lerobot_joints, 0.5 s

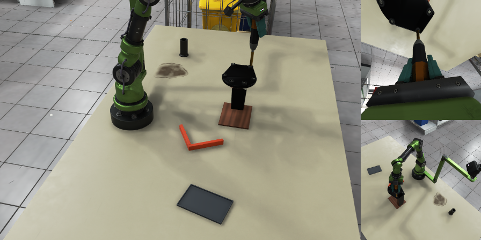R joints 4 13 25 76 -22 85 -50, 448 161 345, 27 25 -93, -69 73 0, 35. Camera 465 -1109 898, -19 77 -61, 97 23 -1
{"j1.pos": 4.3, "j2.pos": 13.4, "j3.pos": 24.8, "j4.pos": 76.1, "j5.pos": -21.5, "j6.pos": 85.4, "j7.pos": -49.6, "grip.pos": 37}

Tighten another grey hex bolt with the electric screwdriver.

{"j1.pos": 4.3, "j2.pos": 13.6, "j3.pos": 24.8, "j4.pos": 75.8, "j5.pos": -21.7, "j6.pos": 85.7, "j7.pos": -49.7, "grip.pos": 1}
